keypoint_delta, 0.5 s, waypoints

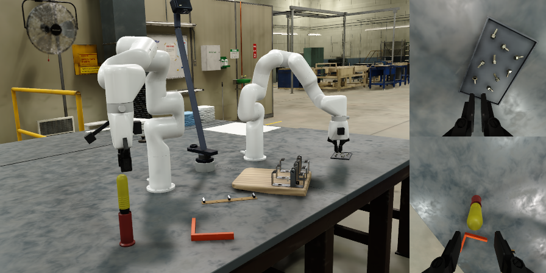R -250 280 1094, 0 100 0, -32 0 95, 54. L 702 479 1993, 1 100 0, 100 -1 -8, 11. Camera 538, -1 19 98, 100 4 0

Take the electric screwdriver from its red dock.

R489495491493500497505501500 L500500500
